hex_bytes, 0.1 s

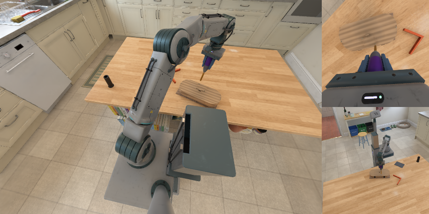R 295 445 589, 0 100 1, -77 0 64, 34. Base. Head -80 58. Camera 668, 0 85 53, 100 0 0

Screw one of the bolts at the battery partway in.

800800800800800800C72800800800800800
